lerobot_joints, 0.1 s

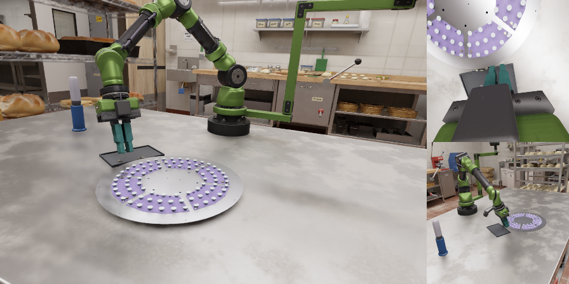R joints 41 42 25 94 -11 53 -100, 460 -115 43, 15 29 -95, 88 -47 0, 10. Camera 933 319 263, -88 -36 -30, -39 92 5
{"j1.pos": 40.7, "j2.pos": 41.7, "j3.pos": 25.4, "j4.pos": 93.7, "j5.pos": -11.4, "j6.pos": 53.1, "j7.pos": -99.6, "grip.pos": 11}

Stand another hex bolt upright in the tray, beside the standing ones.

{"j1.pos": 44.7, "j2.pos": 48.9, "j3.pos": 31.2, "j4.pos": 84.3, "j5.pos": -19.3, "j6.pos": 67.9, "j7.pos": -124.2, "grip.pos": 11}
